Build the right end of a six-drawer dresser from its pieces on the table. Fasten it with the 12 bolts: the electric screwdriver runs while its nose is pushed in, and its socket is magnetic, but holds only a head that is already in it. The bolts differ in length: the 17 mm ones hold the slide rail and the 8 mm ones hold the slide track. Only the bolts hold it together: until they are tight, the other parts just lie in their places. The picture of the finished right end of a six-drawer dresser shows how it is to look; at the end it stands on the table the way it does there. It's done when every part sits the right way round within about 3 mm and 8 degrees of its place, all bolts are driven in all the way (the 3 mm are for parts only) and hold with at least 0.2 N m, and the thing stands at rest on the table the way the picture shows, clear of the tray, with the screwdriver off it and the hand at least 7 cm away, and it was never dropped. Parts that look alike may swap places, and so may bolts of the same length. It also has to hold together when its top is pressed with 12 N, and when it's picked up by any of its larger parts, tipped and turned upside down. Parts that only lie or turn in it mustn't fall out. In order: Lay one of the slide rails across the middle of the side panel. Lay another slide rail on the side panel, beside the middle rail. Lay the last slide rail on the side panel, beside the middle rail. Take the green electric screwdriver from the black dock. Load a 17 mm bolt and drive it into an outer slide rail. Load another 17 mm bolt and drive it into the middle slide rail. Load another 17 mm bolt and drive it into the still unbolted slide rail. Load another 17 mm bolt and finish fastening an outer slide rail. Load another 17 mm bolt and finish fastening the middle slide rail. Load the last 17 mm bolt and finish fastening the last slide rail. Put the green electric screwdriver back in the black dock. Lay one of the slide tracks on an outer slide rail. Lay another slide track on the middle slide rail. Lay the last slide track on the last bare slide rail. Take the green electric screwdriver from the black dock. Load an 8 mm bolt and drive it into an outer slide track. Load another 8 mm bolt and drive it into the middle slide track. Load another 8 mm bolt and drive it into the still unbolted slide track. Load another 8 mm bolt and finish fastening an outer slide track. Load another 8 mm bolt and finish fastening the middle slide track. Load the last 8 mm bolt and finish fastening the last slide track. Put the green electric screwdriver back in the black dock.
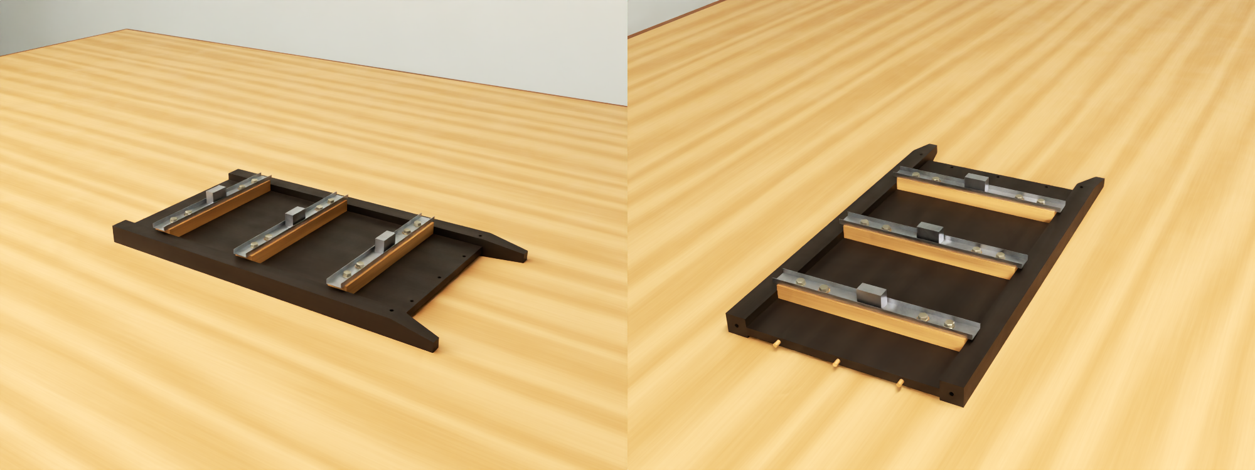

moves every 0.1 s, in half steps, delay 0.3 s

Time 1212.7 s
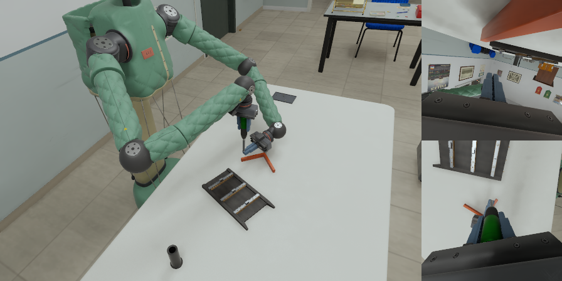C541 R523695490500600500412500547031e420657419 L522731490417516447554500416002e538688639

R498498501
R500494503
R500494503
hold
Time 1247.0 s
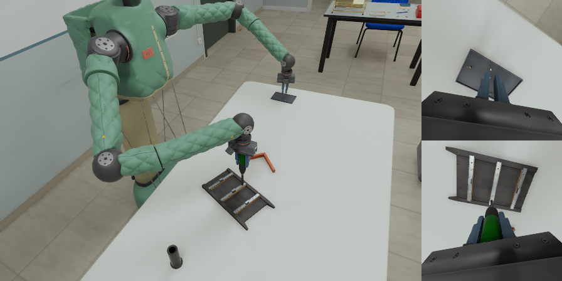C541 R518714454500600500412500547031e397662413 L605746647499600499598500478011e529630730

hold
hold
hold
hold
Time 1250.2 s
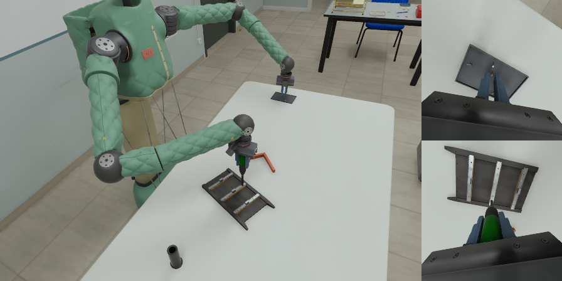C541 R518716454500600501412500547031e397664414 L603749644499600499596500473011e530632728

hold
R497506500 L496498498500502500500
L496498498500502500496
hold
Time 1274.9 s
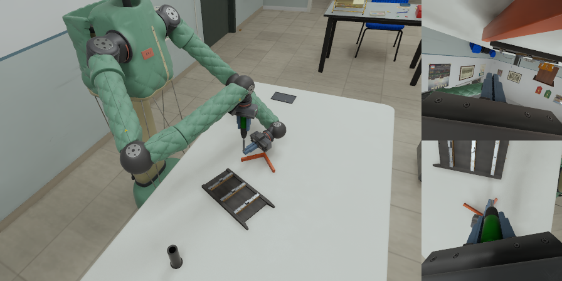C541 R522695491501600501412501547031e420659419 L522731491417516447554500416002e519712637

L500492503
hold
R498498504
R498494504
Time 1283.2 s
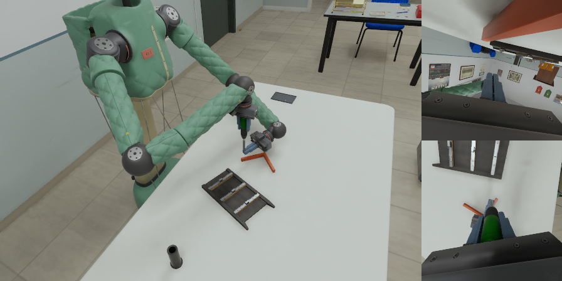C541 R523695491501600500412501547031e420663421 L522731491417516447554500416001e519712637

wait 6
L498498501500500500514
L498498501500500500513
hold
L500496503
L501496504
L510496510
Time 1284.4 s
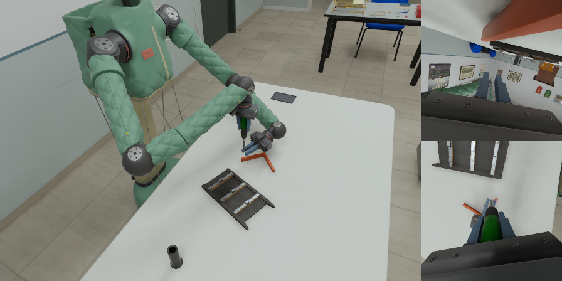C541 R523696491501600501412501547031e420663421 L522731491417516447554500416014e519712637

R500496497 L523494518499500498500
R502498479 L535494531495502494500
R504502455 L542494546489504486500
R508508427 L544500570476508468500
R512514409 L545504591463514450500
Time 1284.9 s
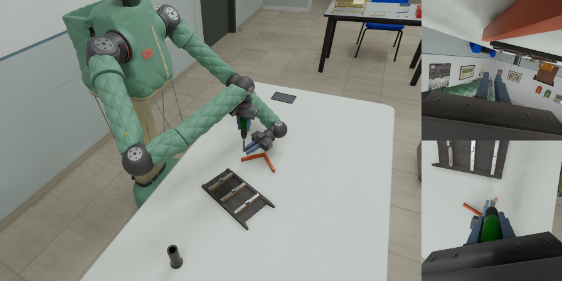C541 R523696491501600501412501547031e420663421 L525730492417516447554500416014e519711637

R515512399 L542504604457520442500e519478573
R514508400 L537502604458522444500
R513506396 L538506606461526444500
R511510397 L537508607461530444500
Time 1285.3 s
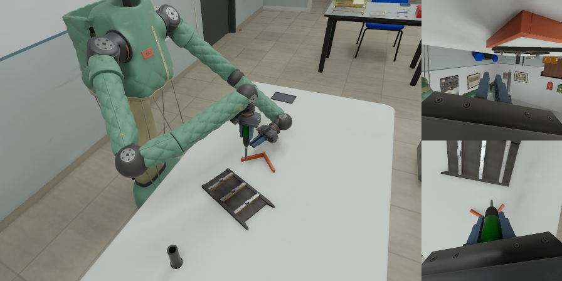C541 R525698477501600501412500547031e414662418 L534731505418525448546475415014e522709648

R512512394 L541506609461532444500
R513514403 L540502607462534446500
R512518422 L538500606466538448500e510466567
R508524444 L538502606466542448500
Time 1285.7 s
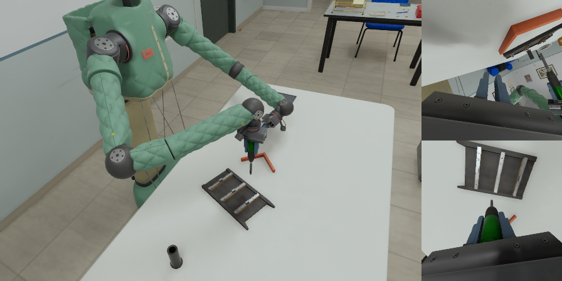C541 R528701455501600501412500547031e408659415 L542732527424544452513438422014e524704666

R506530471 L541502609469544448500
R504528492e516508508 L541502609470546450500
R501518502 L540500605472548451500
R500506503 L539500603474550452500
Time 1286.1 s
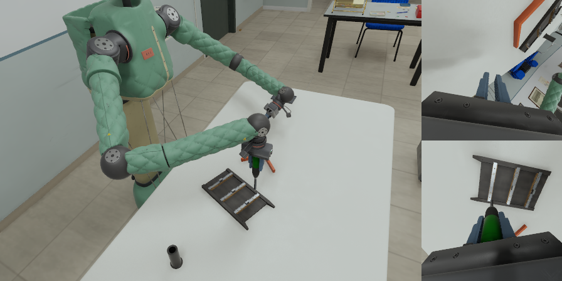C541 R530706438501600501412500547031e405659414 L550733549432560458468424444014e525698683

L539504603476554453500
L541504602478556454500
L540504602481558457500
L541500602483558457500e498452554
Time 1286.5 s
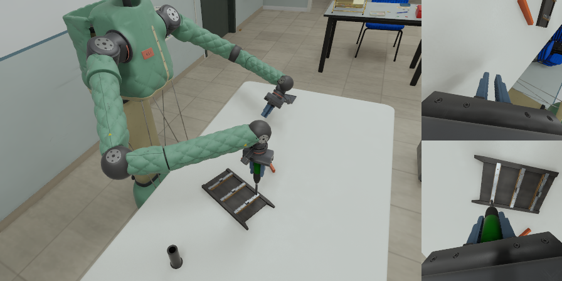C541 R531711437501600501412501547031e405659414 L559734571444575465428435477014e524690699

L538502601485560459500
L535502601489562461500
L536504603491564462500
L540502605493564463500
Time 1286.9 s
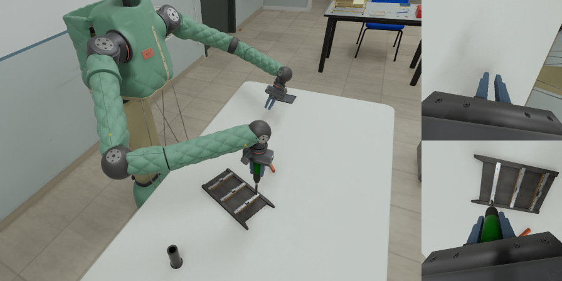C541 R531711437501600501412501547031e405659414 L567736592457586474410461519014e522680713

L542502603495566466500
L540502602499566468500
L540500602502566469500
L541500606505568469500
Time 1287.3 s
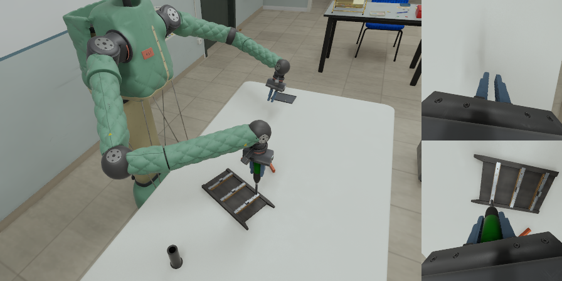C541 R531711437501600500412501547031e405660414 L576737613472594483421488560014e518669726

L539500600505566474500
L535506591508562477497
L526518568507546482500
L516528548506530488500
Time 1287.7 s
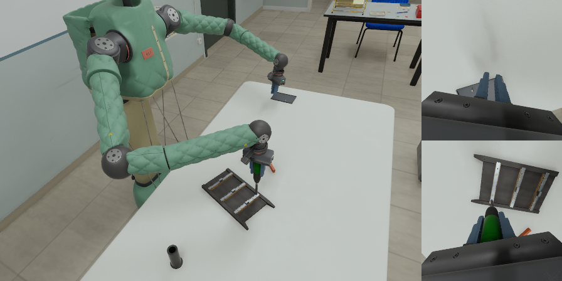C541 R531711437501600500412501547031e405660414 L585738635488599493457501590014e514658737

L505530521504514495500
L500522507
L496510501
hold
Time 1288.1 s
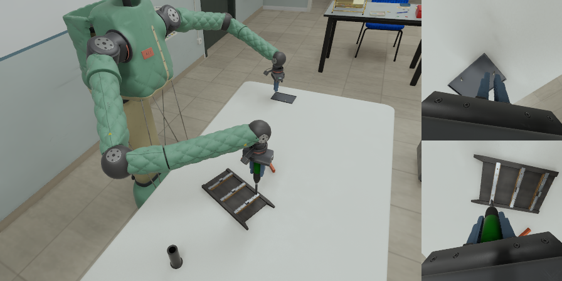C541 R531711437501600500412501547031e405660414 L591742650499600499491501600011e510652742

hold
R497496500
hold
L499498498
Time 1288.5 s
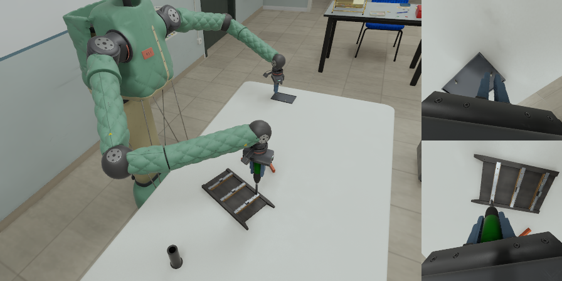C541 R531711437501600500412501547031e405660414 L591745651500600500493500600011e510652742

hold
hold
hold
hold
hold
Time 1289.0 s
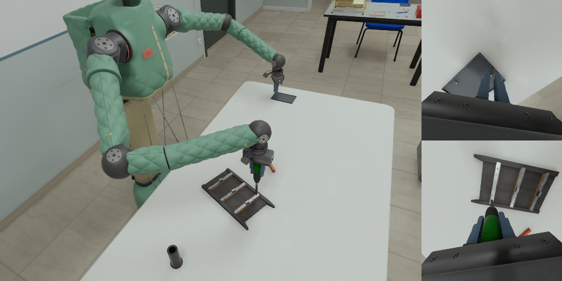C541 R531711437501600500412501547031e405660414 L591746651500600500493500600011e510653742

hold
L497496500
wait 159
R497498500
R496502498
R494504499
R494504499
R496504501
R497504500
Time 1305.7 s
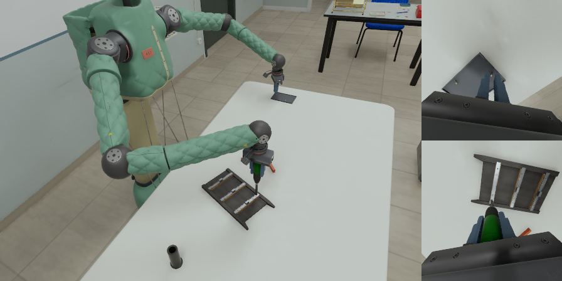C541 R531712437501600500412501547031e405660414 L591745651500600500493500600011e510653742

R497504500
R497504500
R497504500
R497496500
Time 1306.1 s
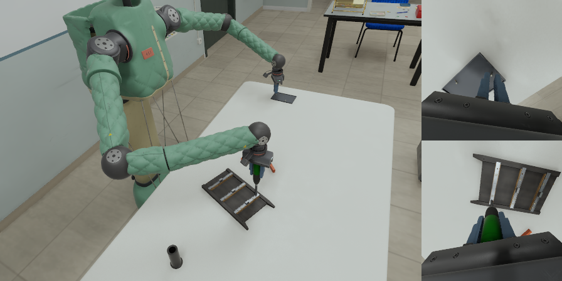C541 R531713437501600500412501547031e405660414 L591745651500600500493500600011e510653742

hold
hold
hold
hold
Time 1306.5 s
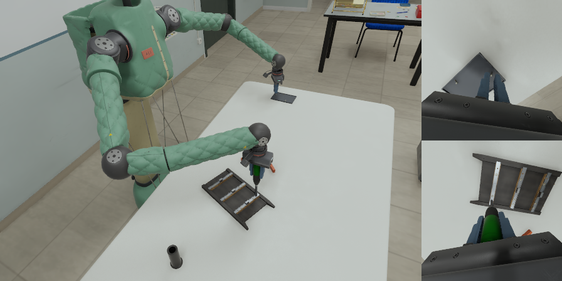C541 R531714437501600500412501547031e405661415 L591745651500600500493500600011e510653742

hold
hold
hold
hold
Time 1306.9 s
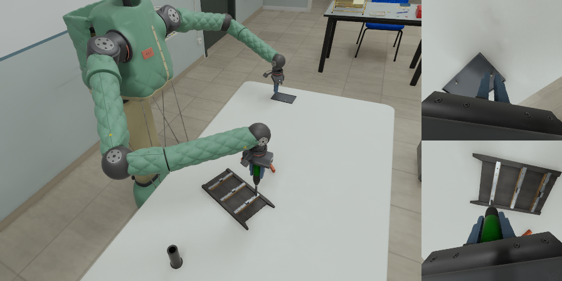C541 R531714437501600500412501547031e405661414 L591745651500600500493500600011e510653742

hold
hold
hold
hold
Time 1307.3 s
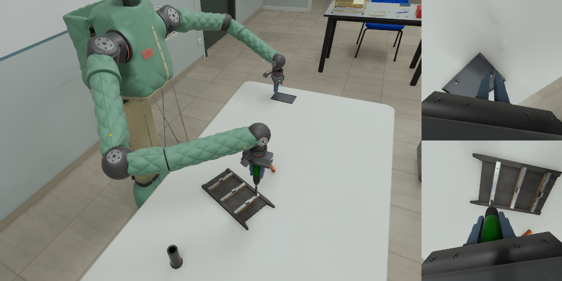C541 R531714437501600500412501547031e405661414 L591745651500600500493500600011e510653742

hold
hold
hold
hold
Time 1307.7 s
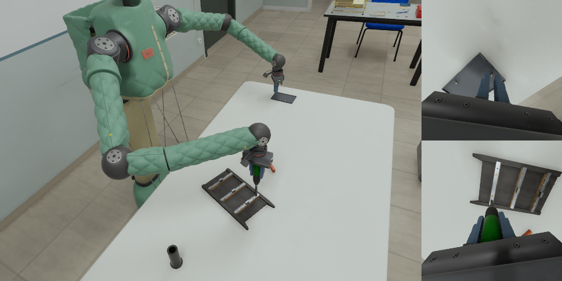C541 R531714437501600500412501547031e405661414 L591745651500600500493500600011e510653742

hold
hold
hold
hold
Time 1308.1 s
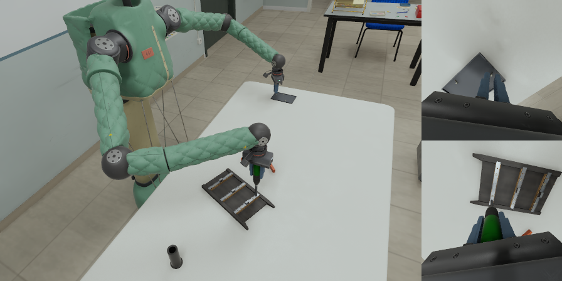C541 R531714437501600500412501547031e405661414 L591745651500600500493500600011e510653742

hold
hold
hold
hold
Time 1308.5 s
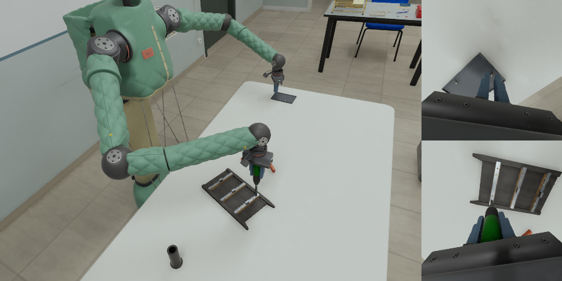C541 R531714437501600500412501547031e405661414 L591745651500600500493500600011e510653742

hold
hold
hold
hold
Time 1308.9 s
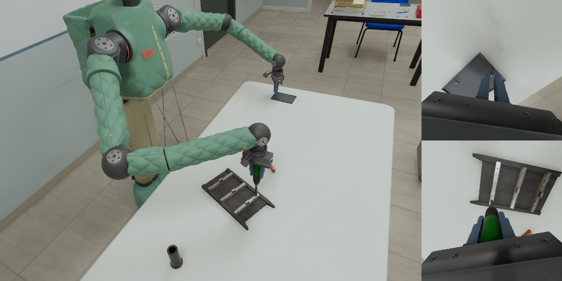C541 R531714437501600500412501547031e405661414 L591745651500600500493500600011e510653742

hold
hold
hold
hold
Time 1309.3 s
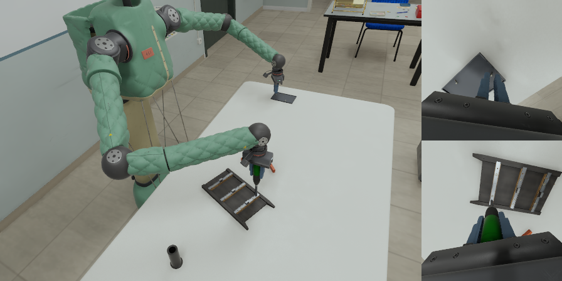C541 R531714437501600500412501547031e405661414 L591745651500600500493500600011e510653742

hold
hold
hold
hold
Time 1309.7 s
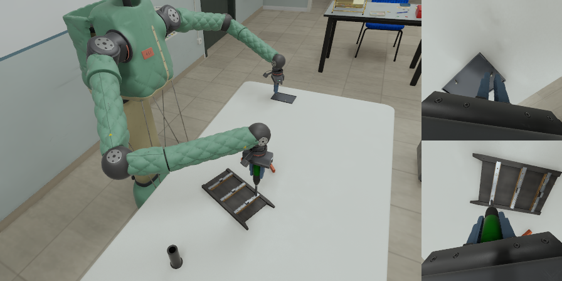C541 R531714437501600500412501547031e405661414 L591745651500600500493500600011e510653742

hold
hold
R497498500
R497502500
